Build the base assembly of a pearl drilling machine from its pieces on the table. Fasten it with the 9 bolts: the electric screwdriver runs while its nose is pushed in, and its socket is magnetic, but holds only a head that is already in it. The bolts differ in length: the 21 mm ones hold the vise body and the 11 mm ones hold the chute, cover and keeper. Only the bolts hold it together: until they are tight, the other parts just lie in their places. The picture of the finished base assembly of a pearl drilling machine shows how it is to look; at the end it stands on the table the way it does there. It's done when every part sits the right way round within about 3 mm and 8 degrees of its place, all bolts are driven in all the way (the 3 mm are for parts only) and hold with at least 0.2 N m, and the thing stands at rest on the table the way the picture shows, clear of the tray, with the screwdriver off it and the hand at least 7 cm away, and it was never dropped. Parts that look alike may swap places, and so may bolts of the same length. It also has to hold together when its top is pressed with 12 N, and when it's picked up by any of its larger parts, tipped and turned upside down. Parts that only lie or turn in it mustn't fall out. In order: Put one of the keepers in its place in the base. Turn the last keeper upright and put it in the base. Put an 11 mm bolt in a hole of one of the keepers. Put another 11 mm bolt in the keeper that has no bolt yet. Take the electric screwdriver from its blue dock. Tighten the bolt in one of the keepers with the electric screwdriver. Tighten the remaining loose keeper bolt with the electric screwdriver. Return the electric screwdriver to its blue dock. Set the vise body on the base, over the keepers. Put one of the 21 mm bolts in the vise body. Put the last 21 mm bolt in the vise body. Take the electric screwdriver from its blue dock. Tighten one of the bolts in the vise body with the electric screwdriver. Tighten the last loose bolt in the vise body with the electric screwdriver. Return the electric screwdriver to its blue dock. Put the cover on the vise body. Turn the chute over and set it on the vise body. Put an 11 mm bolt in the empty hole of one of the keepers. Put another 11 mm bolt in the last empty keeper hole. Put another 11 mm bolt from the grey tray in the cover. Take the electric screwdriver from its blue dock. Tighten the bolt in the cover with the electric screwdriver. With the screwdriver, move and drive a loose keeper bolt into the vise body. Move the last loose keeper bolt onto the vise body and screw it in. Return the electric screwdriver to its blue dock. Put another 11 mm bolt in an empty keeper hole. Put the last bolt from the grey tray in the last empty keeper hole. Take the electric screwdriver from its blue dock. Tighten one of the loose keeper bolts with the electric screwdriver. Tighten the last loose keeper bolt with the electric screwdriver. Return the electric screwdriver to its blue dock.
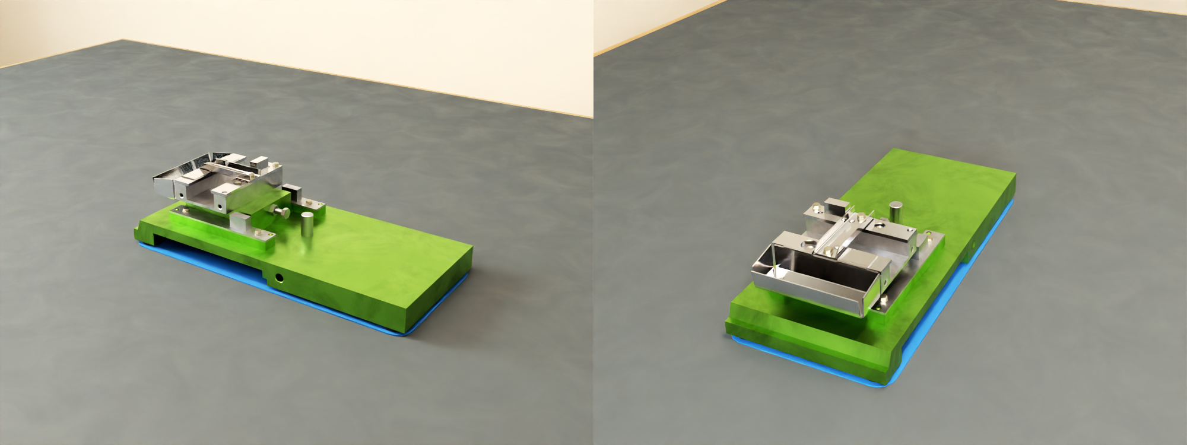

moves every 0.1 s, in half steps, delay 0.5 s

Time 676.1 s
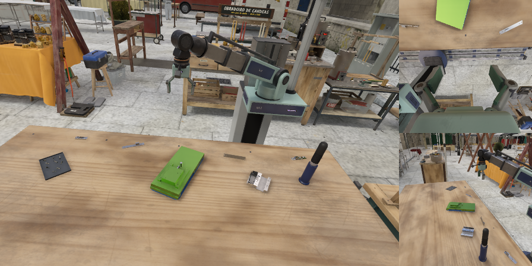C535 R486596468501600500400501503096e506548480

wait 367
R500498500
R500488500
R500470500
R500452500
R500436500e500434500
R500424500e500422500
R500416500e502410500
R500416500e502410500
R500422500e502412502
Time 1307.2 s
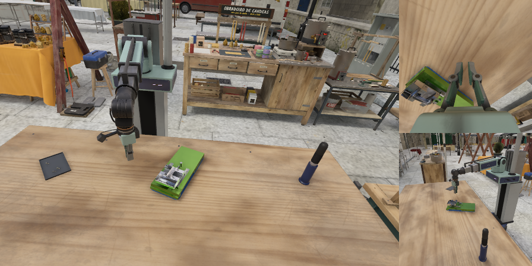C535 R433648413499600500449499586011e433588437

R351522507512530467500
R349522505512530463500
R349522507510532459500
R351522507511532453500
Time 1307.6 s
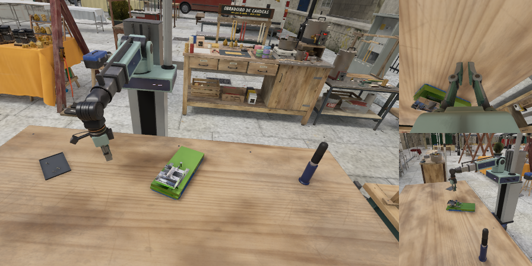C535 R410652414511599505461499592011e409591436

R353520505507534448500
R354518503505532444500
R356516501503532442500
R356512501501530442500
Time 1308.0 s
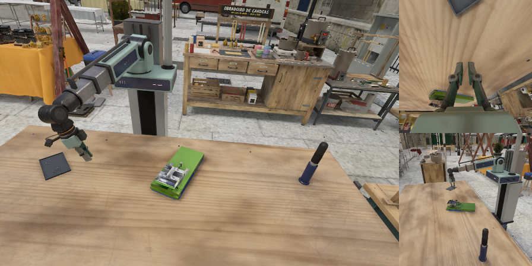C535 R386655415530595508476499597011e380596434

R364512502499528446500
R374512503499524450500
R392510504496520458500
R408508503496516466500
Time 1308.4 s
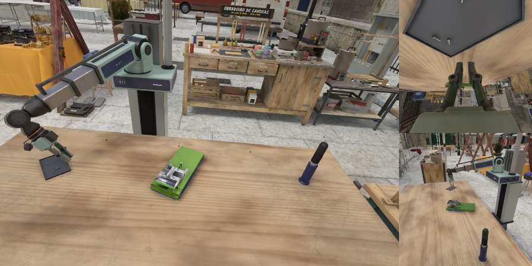C535 R363658416557582504494499600011e347605435

R426506502498512474500
R444504501497508480500
R464502500499506488500
hold
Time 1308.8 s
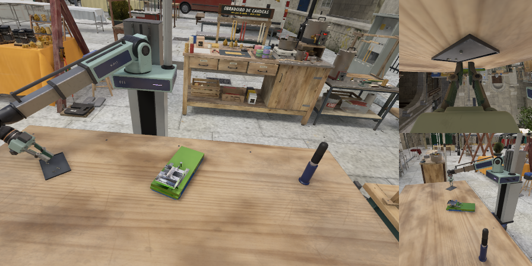C535 R339661416580559492511499599011e310620439

hold
R498500500
hold
hold
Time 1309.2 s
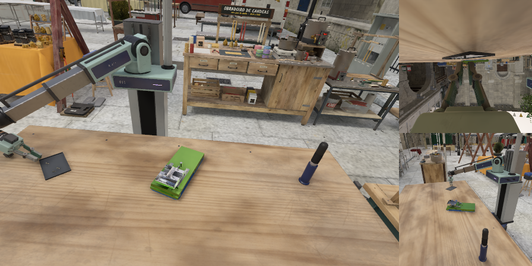C535 R329662417586549487516499599011e299626441

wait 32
R506502500
R516502499
R532504496
R547506493
R552510493
R549516493
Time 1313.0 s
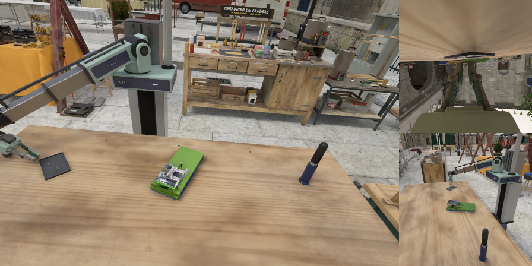C535 R328661417587547486517499599011e296627442

R536520494
R520520497
R508516500
hold
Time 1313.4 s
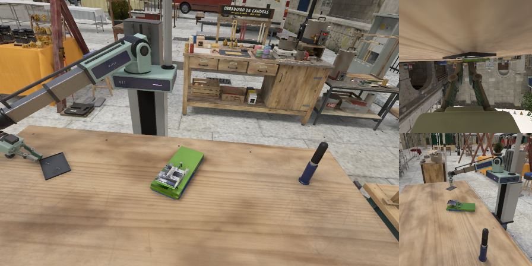C535 R332662416587547486517499599011e300627441

hold
R500502500500500500489
hold
hold
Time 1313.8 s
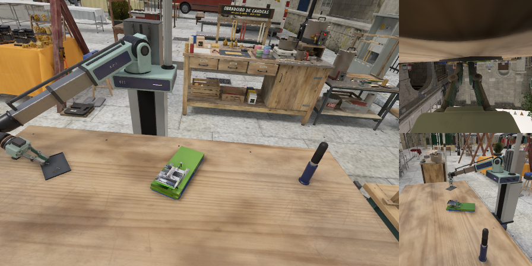C535 R338665415587547486517499599011e305630441

hold
hold
hold
hold
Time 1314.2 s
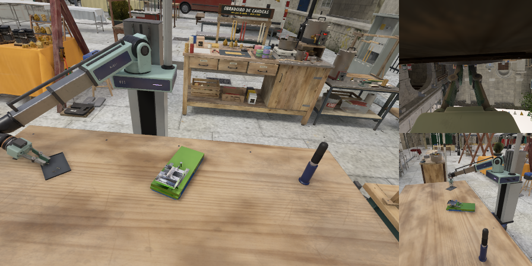C535 R339666415587547485517499599011e306631441

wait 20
R500500500
R500492500
R504478500
R516460501502494504500
R532444500502486508500
R562436498501476516500
R588434495501468522500
R612440497500458526500
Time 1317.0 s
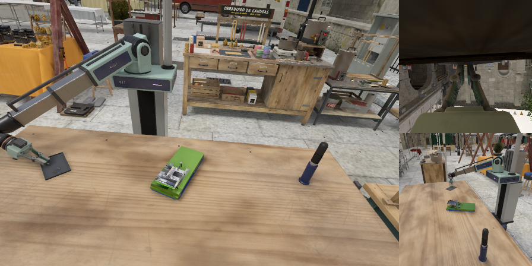C535 R339666415587547486517499599006e306630441

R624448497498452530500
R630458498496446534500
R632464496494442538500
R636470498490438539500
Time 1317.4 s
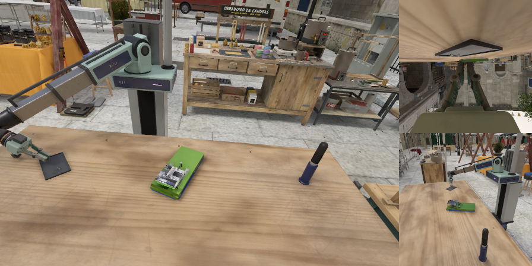C535 R343658415586551491511499599006e310622438

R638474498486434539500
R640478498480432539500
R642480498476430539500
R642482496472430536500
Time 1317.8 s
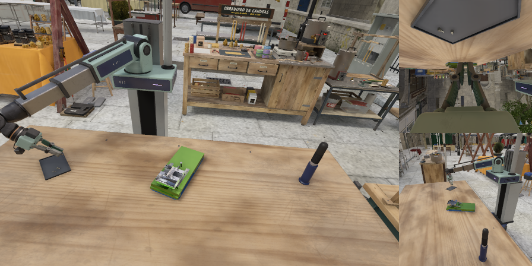C535 R361649414576564511487499599007e332608429

R640482498468428534500
R640484496464428532500
R641488494460428528500
R643488494459428524500
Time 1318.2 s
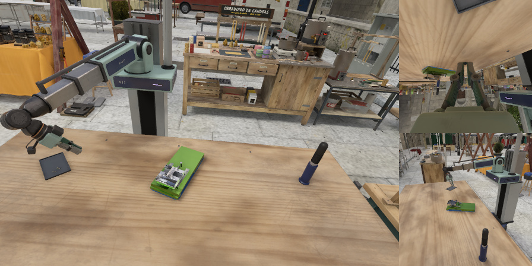C535 R383645414553580529453499588006e362596421

R641488494457430519500
R643488494457432513500
R643490490457434510500
R645494489458436506500
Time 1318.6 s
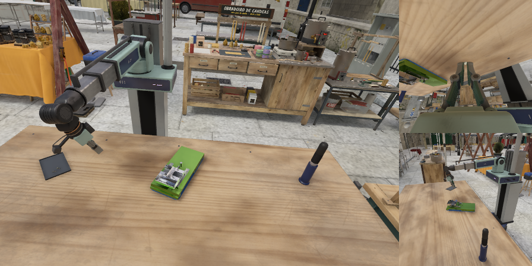C535 R406642413524592530423499564006e396587421

R645498489460440502500
R647502491462444498500
R645506493466450496500
R635510494472458494500
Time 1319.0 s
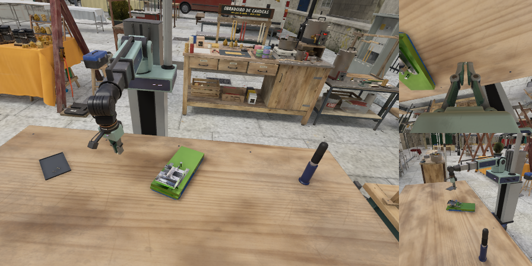C535 R429640412503599513405499530006e425582430

R618516497478466495500
R590526497484474495500
R564534498488482495500
R536536498
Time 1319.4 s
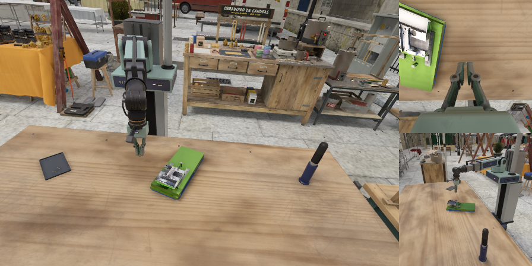C535 R452640411500600491400499496006e445582440

R518532499
R506522500
hold
R500504500
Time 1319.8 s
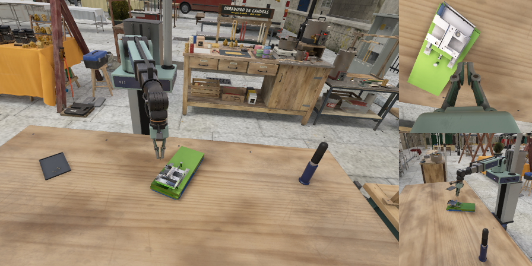C535 R471642410505597478403499475006e459584445

hold
hold
hold
hold
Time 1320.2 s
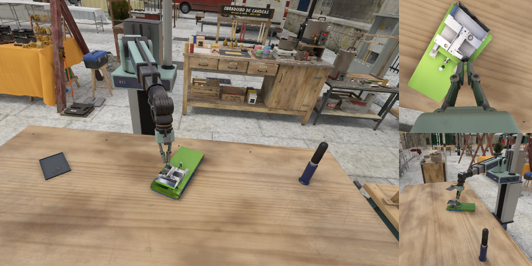C535 R476647410507597475404500471006e462589446

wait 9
R500502500
hold
R500504498
R500504498
R500506500
R500506500
R500506500
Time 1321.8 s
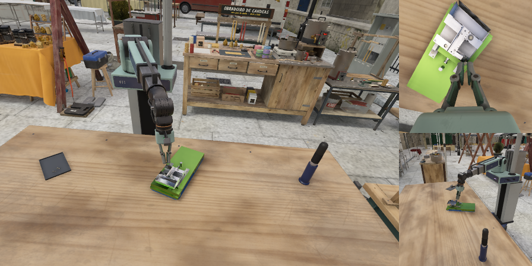C535 R476648410507597475404500471006e462589446

hold
hold
hold
hold
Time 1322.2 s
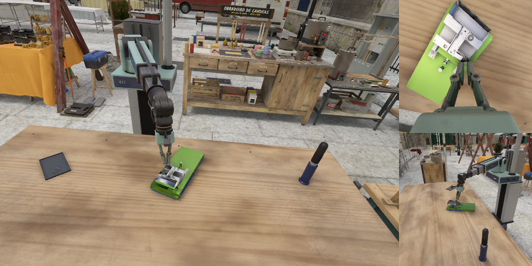C535 R476648410507597475404500471006e462590446

hold
hold
hold
hold
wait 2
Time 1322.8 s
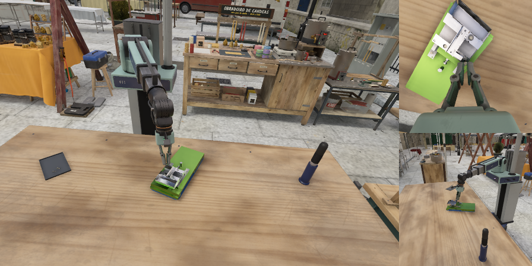C535 R476649410507597475404500471006e462591446

R500502500
R500504500
hold
hold
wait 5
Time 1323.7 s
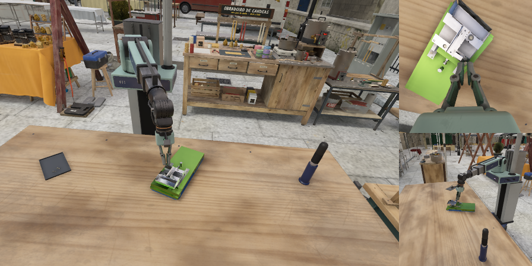C535 R476649410507597475404500471006e462591446

hold
hold
hold
hold
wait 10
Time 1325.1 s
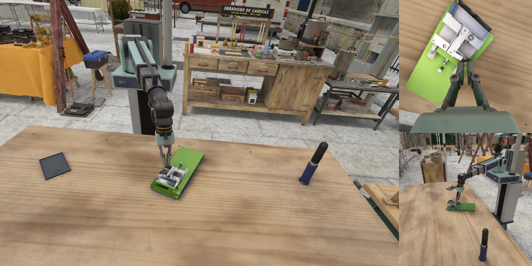C535 R476649410507597475404500471006e462591446

hold
hold
hold
hold
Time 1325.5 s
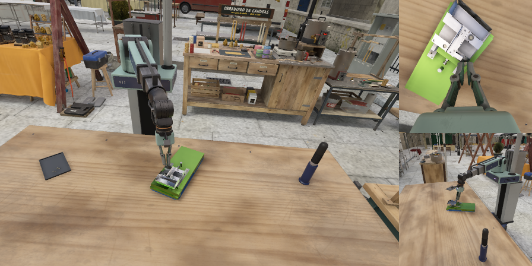C535 R476649410507597475404500471006e462591446

hold
hold
hold
hold
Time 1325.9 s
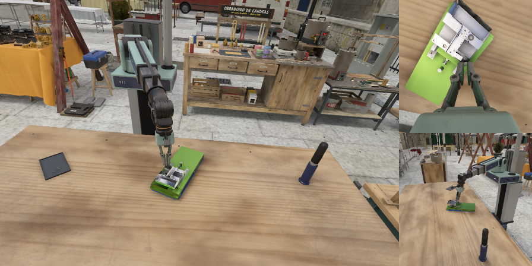C535 R476649410507597475404500471006e462591446

hold
hold
hold
hold
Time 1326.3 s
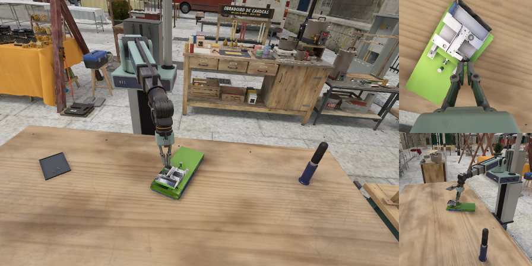C535 R476649410507597475404500471006e462591446

hold
hold
hold
hold
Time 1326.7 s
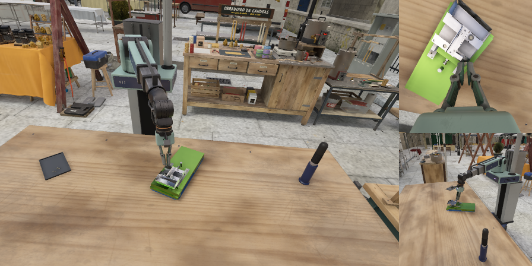C535 R476649410507597475404500471006e462591446

hold
hold
hold
hold
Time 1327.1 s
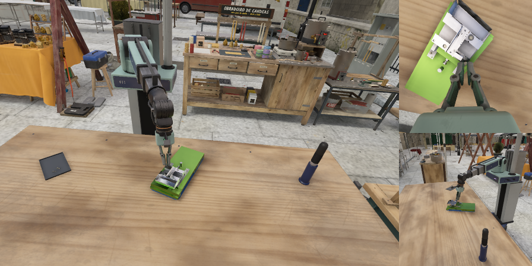C535 R476649410507597475404500471006e462591446

hold
hold
hold
hold
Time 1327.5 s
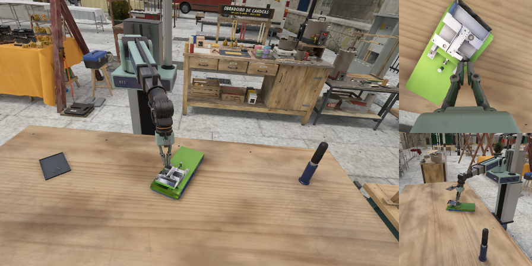C535 R476649410507597475404500471006e462591446

hold
hold
hold
hold
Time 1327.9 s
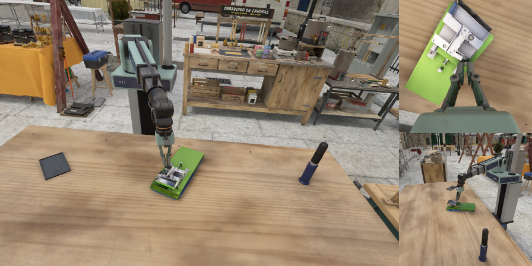C535 R476649410507597475404500471006e462591446

hold
hold
hold
hold
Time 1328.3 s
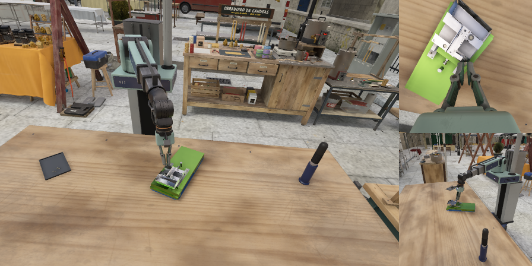C535 R476649410507597475404500471006e462591446

hold
hold
hold
hold
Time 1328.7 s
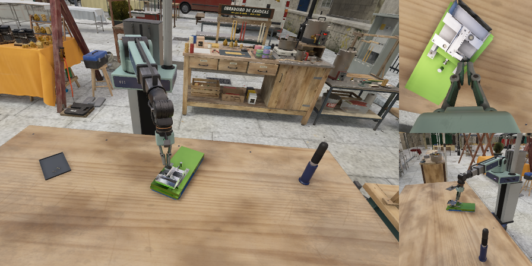C535 R476649410507597475404500471006e462591446

hold
hold
hold
hold
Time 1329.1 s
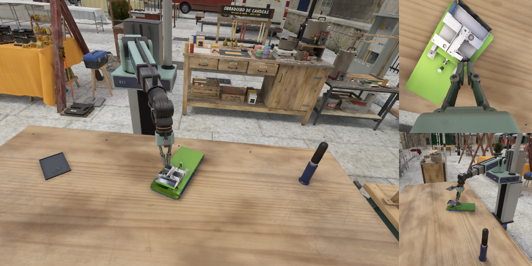C535 R476649410507597475404500471006e462591446

hold
hold
hold
hold
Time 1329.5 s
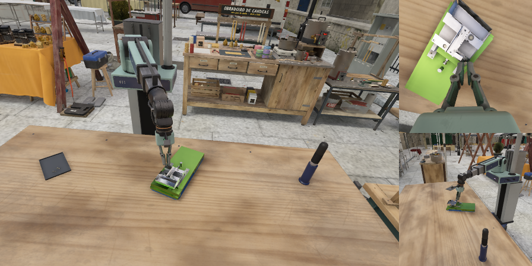C535 R476649410507597475404500471006e462591446

hold
hold
hold
hold
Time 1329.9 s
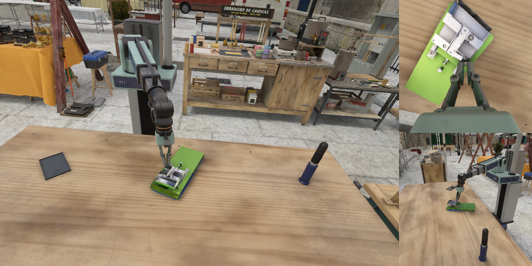C535 R476649410507597475404500471006e462591446

hold
hold
hold
hold
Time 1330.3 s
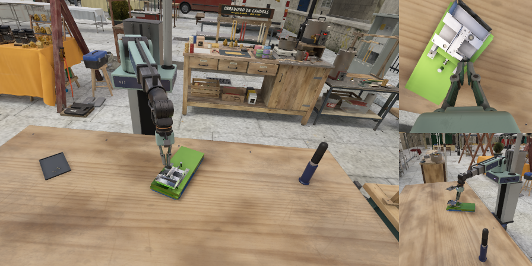C535 R476649410507597475404500471006e462591446

hold
hold
hold
hold
hold
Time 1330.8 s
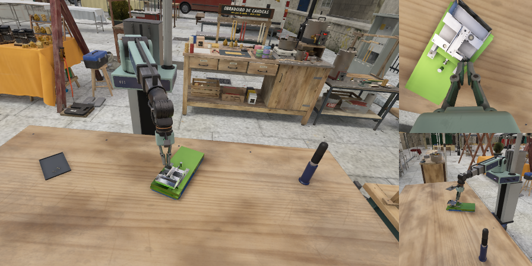C535 R476649410507597475404500471006e462591446

hold
hold
hold
hold
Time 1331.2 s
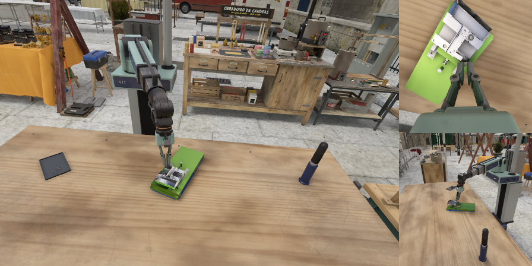C535 R476649410507597475404500471006e462591446

hold
hold
hold
hold
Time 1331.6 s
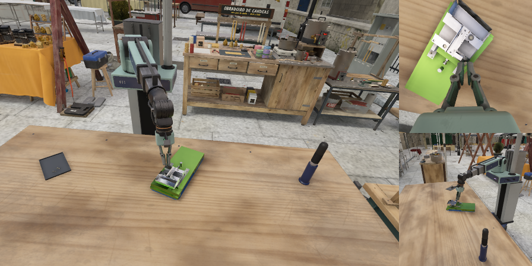C535 R476649410507597475404500471006e462591446

hold
hold
hold
hold
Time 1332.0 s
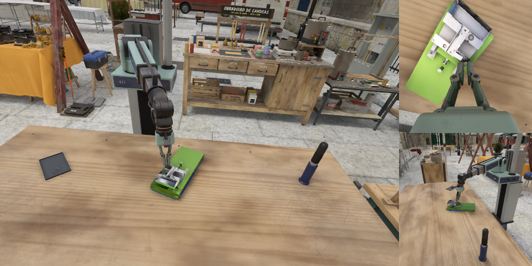C535 R476649410507597475404500471006e462591446

hold
hold
hold
hold
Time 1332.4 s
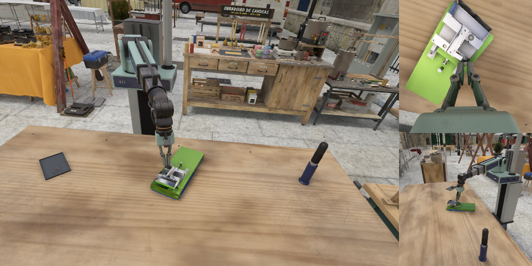C535 R476649410507597475404500471006e462591446

hold
hold
hold
hold
hold
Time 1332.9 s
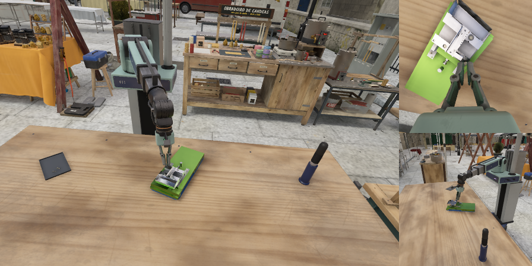C535 R476649410507597475404500471006e462591446

hold
hold
hold
hold
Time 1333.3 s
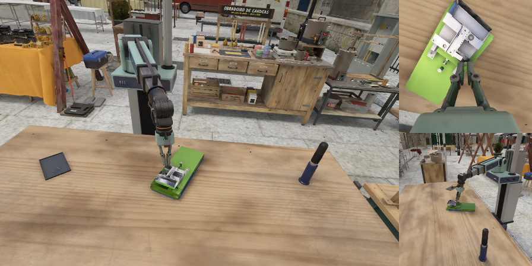C535 R476649410507597475404500471006e462591446

hold
hold
hold
hold
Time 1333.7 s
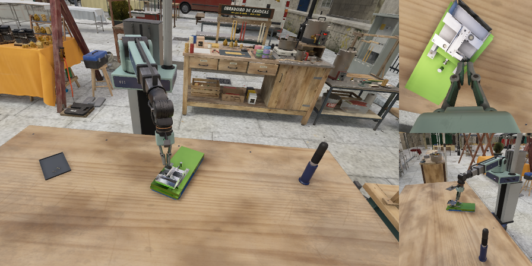C535 R476649410507597475404500471006e462591446

hold
R498502500
hold
hold
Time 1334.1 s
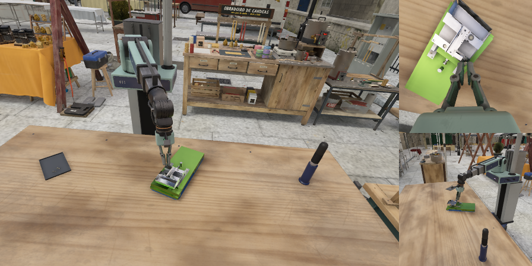C535 R476649410507597475404500471006e462591446

R500502500500500500514
R500502500500500502505
hold
hold
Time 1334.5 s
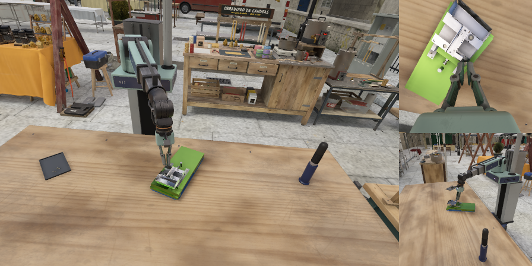C535 R476649410508597475404500471006e462591446

R500496500
R498488500
R502474500
R508454500502500500500
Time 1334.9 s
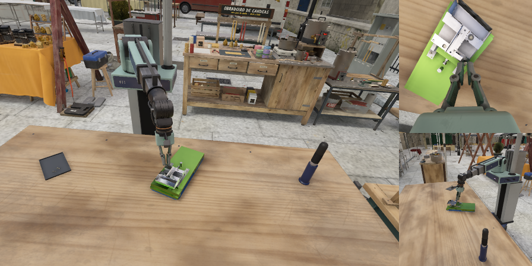C535 R476650410507597475404500471016e462591446

R526444500504500500500
R556450499506500500500
R584468501508500502500
R598488502510500503500
